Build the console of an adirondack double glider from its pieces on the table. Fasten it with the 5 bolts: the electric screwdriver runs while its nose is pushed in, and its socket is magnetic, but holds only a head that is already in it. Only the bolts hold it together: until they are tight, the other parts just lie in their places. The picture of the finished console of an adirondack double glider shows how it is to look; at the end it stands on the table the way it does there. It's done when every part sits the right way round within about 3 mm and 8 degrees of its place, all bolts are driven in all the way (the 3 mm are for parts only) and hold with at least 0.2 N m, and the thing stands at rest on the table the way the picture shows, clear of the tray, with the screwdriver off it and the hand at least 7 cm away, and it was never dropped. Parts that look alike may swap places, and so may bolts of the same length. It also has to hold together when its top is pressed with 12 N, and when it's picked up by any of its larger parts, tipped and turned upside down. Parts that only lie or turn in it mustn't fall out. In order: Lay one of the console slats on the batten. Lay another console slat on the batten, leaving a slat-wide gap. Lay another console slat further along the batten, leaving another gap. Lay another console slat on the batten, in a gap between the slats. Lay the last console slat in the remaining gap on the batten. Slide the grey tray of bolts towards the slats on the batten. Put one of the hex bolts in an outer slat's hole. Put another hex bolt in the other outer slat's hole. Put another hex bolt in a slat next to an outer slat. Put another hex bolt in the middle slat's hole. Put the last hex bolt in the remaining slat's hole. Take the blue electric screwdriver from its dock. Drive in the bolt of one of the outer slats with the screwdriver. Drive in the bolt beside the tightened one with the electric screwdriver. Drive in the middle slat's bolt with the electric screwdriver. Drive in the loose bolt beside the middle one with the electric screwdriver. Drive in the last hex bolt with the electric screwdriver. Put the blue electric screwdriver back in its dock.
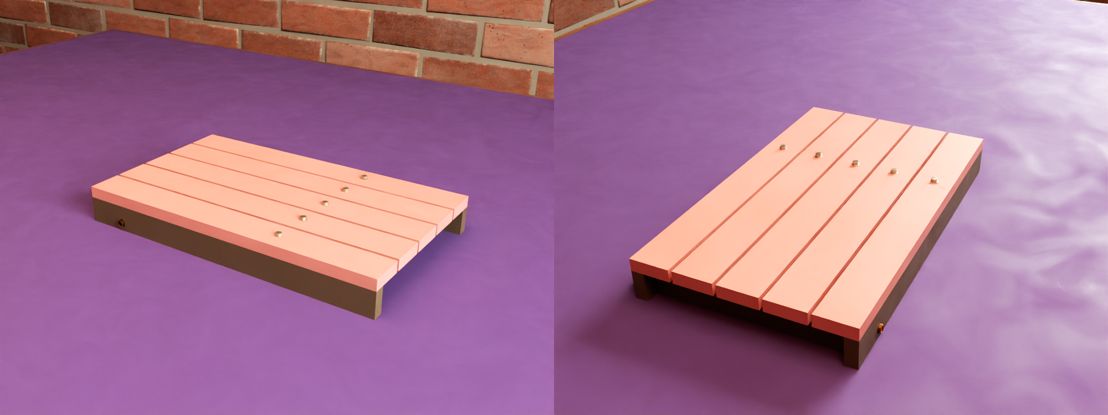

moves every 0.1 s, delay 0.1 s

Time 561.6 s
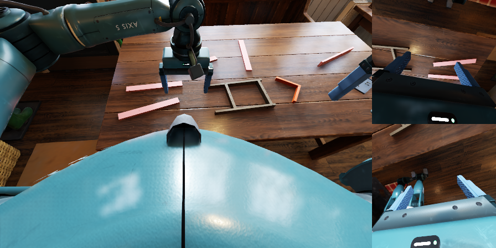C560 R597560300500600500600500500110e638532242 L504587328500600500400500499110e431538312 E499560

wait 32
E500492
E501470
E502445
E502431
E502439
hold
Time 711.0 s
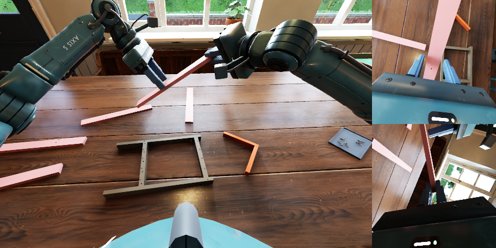C542 R519535361453532582443418500010e609548292 L485557361557582500501500400048e414542304 E500542

hold
hold
L500499500500500500477
hold
L500500500
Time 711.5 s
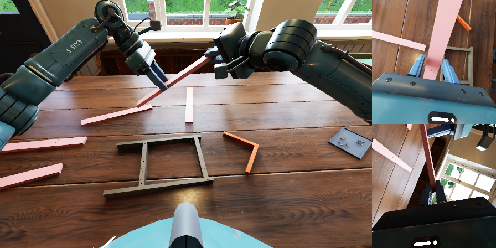C542 R519535361453532582443418500010e609548292 L486558361557582500501500400036e414543305 E500542

hold
hold
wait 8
R500500500500500500521
hold
hold
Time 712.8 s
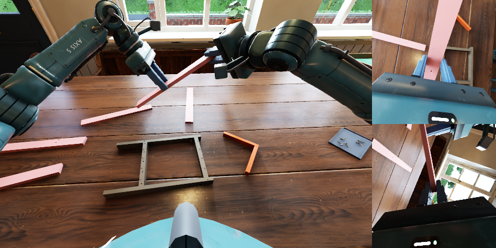C542 R519535361453532582443418500022e609548292 L486558361557582500501500400034e414543305 E500542

hold
hold
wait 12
R500500497 L500500502
R500500491 L500501509
R500500483 L497506508500499504500
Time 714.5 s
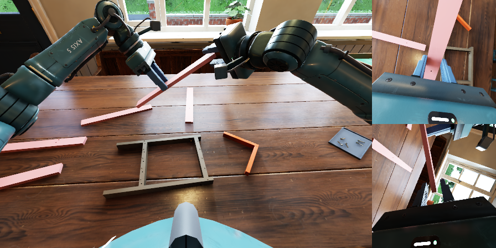C542 R519535360453532582443418500031e610548292 L486558361557582500501500400034e416542305 E500542

R502500473499500500500 L491520492499497512500
R511501468497502499500 L486532475499496519500
R528503473493505497500 L483539463499495522500
R542505482489507496500 L483539459498495522500
R550506487487508495500 L482538460497495522500
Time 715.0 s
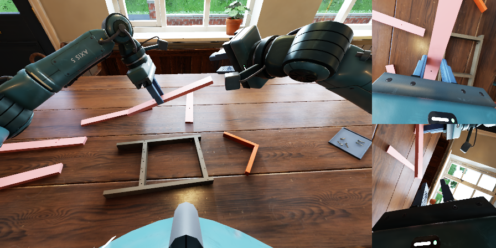C542 R527536347458539582441420509031e618545284 L480573351531595503508500400034e409544302 E500542

R553507489487508495500 L483535466497496520500
R553507489487509495500 L488531474498497516500
R552507488487509495500 L493527483499498511500
R550506488487508495500 L497525491500499506500
R549505489487508495500 L499524495
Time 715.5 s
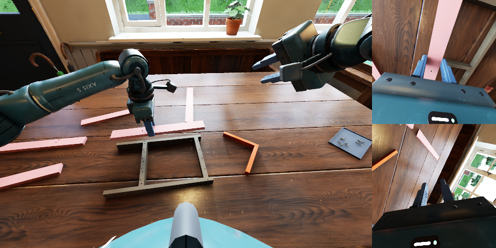C542 R555540340475561575438430536031e629540267 L473590337501600501514501401034e407548301 E500542

R546503490488508496500 L499521498
R539502491490507496500 L499514500
R528503493492505497500 L500507500
R516502496495503498500
R507501498
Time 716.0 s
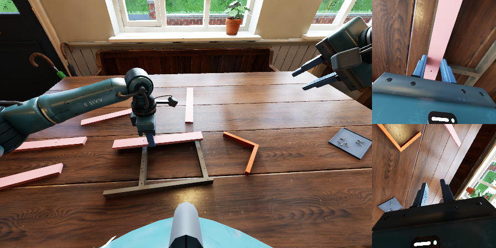C542 R576541335488576564439443555031e633539260 L473599336500600501514501401034e407551300 E500542

hold
hold
hold
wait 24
L500501501
L500504502
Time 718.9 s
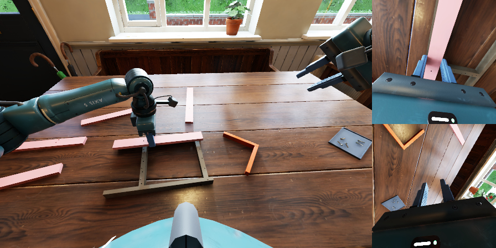C542 R577542335489576564439444556031e633539260 L473599336500600501514501401034e407551300 E500542

L500505502
L500504501
L500502501
hold
hold
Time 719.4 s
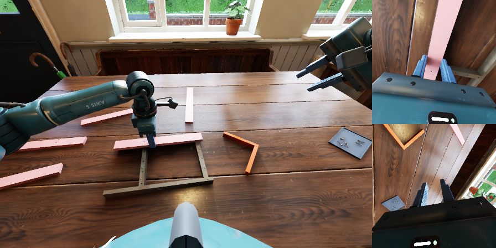C542 R577542335489576564439444556031e633539260 L473601337500600501514501401034e407552300 E500542

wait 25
L500499501
hold
L500500501
L500501500
hold
hold
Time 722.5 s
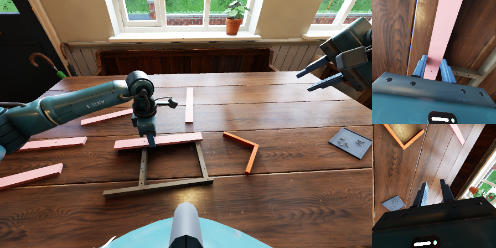C542 R577542335489576564439444556031e633539260 L473601337500600501514501401034e407552300 E500542

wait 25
L500500500500500500514
L500500500500500500506
hold
hold
hold
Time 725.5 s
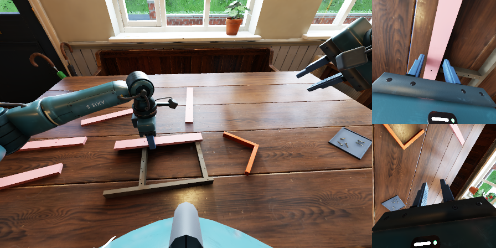C542 R577542335489576564439444556031e633539260 L473601337500600501514501401048e407552300 E500542

hold
hold
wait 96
L500496500
L500489500500500500508
L502479503501497500500
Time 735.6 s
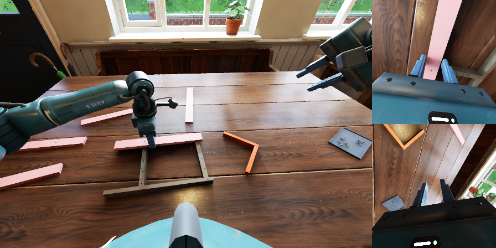C542 R577542335489576564439444556031e633539260 L473600337500600501514501401040e407551300 E500542

L504471508502494499500
L511475519505486498500
L519490531510475496500
L526500539513468494500
L528503542514466493500
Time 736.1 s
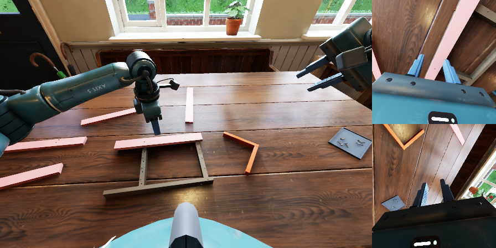C542 R577542335489576564439444556031e633539260 L479590348503599512541510410048e414547304 E500542

L530504543514466492500
L530504542514467490500
L529504541514467488500
L528504542515467487500
L527504542514469486500
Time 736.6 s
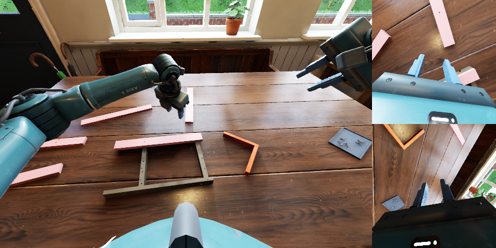C542 R577541335489576564439444556031e633539260 L495591370504592539588515455048e431550309 E500542

L526504541514471486500
L520509532511478489500
L514517520507487493500
L507521511504493496500
L502520505
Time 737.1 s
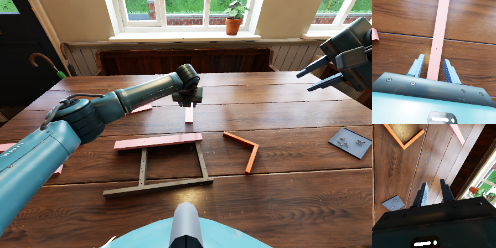C542 R577542335489576564439444556031e633539260 L505597387502583556600501496048e445555310 E500542

L500513501
L500506500501500500500
L500501500
hold
hold
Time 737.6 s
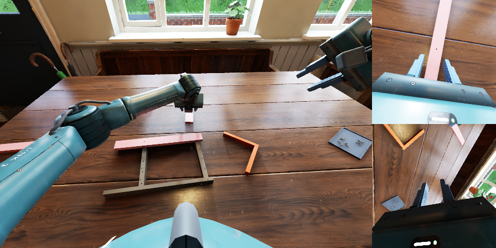C542 R577542335489576564439444556031e633539260 L506601388502582557600500497048e446556309 E500542

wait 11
L500501500
L501504500
L501508499
L501510499
L500510500
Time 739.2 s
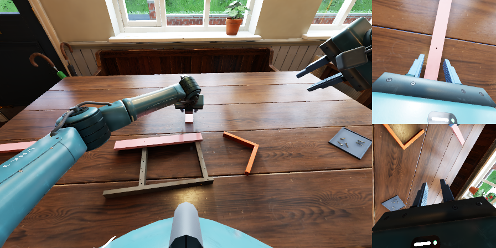C542 R577542335489576564439444556031e633539260 L506604387502582557600500497048e446558309 E500542

L500508500
L500505500
hold
hold
L500500500500500500477
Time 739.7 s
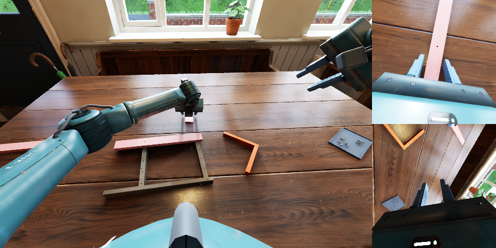C542 R577542335489576564439444556031e633539260 L506607387502582557600500497048e446559309 E500542

hold
hold
hold
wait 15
L500499500
L501493500
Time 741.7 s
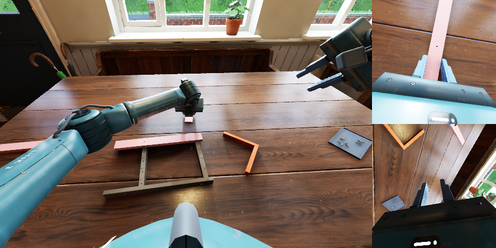C542 R577542335489576564439444556031e633539260 L506607387502582557600500497034e446559309 E500542

L501483500
L500469499500501500500
L496460495500504500500
L491457486499508501500
L486459476497513501500
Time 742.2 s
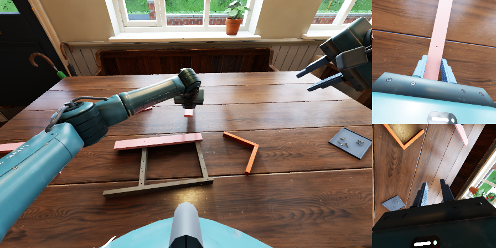C542 R577542335489576564439444556031e633539259 L505593385504582556600500493034e441552310 E500542

R500500500 L482463468496517502500
L478468464496519502500
L475474462496521502500
L474481462496522501500
L472487461497524500500
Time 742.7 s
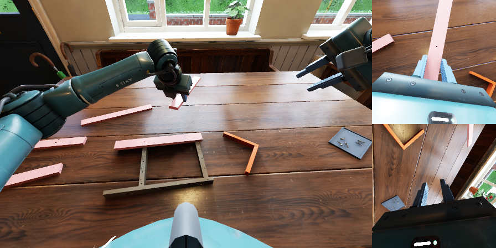C542 R577542335488576564439444556031e633539260 L494575367519586547591502459034e417546306 E500542

L472493460498524500500
L473497460498523500500
L474500460499523499500
L474502460500524498500
L475505461500523497500
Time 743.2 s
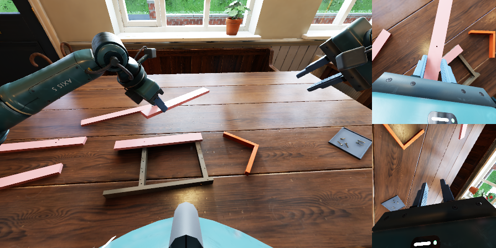C542 R577542335488576564439444556031e633539259 L479572346537587532565500424034e395549292 E500542

L474511460500523497500
L474518460501522496500
L473524462502522496500
L474527466502520496500
L481527473502515496500
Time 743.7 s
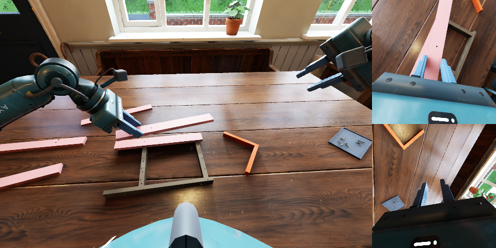C542 R577542335488576564439444556031e633539259 L465581325552584514527499404034e378553269 E500542

L487527480501510497500
L493527488500505499500
L497526495500502499500
L498521499
L498515500
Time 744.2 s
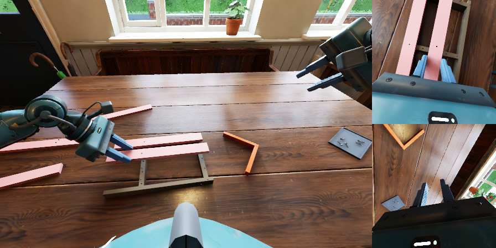C542 R577542335489576564439444556031e633539260 L460595317557582508514500401034e374555261 E500542

L500508500
L500502500
hold
hold
hold
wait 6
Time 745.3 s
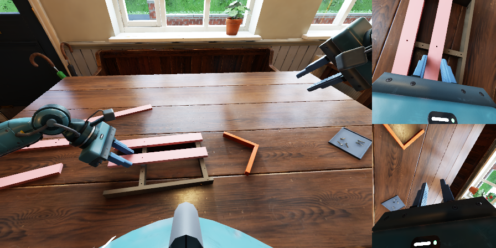C542 R577542335489576564439444556031e633539260 L459598317557582508514500401034e374556260 E500542

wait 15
L500499500
L501498500
L501499500500500499500
L500502499
L499503499
L500503499500500499500e499497499
L500503499
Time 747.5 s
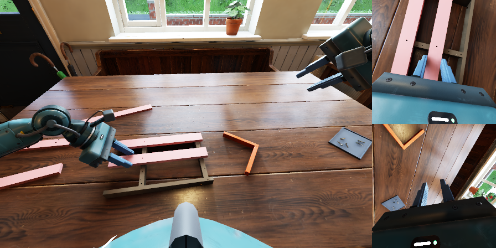C542 R577542335489576564439444556031e633539260 L459599317557582508514500401034e374555260 E500542

L499503500
hold
hold
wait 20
L500500500500500500514
L500500500500500500506
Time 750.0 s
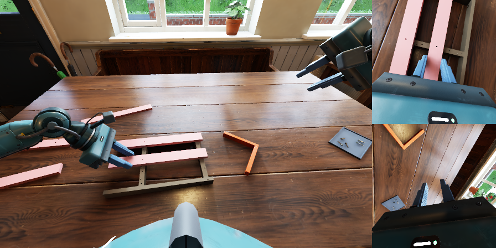C542 R577541335489576564439444556031e633539260 L459600317557581508514500401034e374555260 E500542

hold
hold
hold
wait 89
L500496500
L500490500500500500508
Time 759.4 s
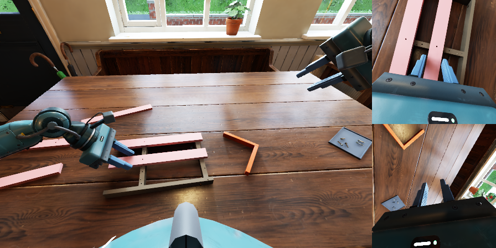C542 R577541335489576564439444556031e633539260 L459600317557581508514500401040e374555260 E500542

L498481502500500501500
L494472507500499502500
L485475517499498504500
L474487528497497508500
L469498535497496510500
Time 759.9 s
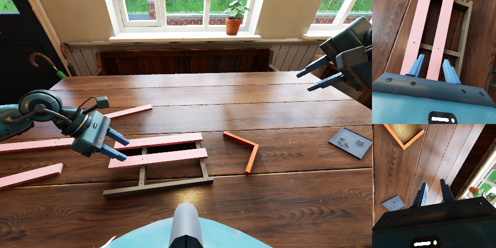C542 R577541335489576564439444556031e633539260 L454589322553584508516500401048e375552264 E500542

L468505536497495511500
L467506537497495511500
L466505538497495511500
L466504538497495511500
L466503537497495512500
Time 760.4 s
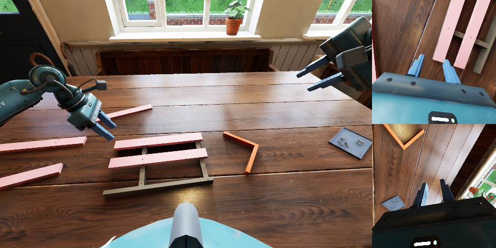C542 R577541335489576564439444556031e633539260 L436590342535594506525497403048e381553276 E500542

L465503537498495512500
L462504538498495512500
L461504538498495512500
L463503537497495511500
L467503535498496511500
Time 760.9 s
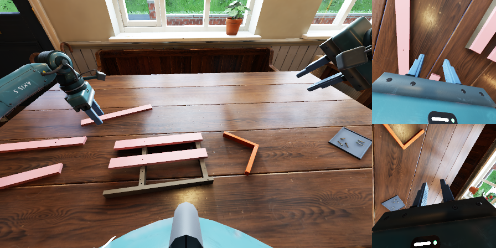C542 R577541335489576564439444556031e633539260 L417592362515599503535498406048e393549290 E500542

L469505534498496511500
L474510528499497509500
L483517518500498506500
L491521510
L496520504
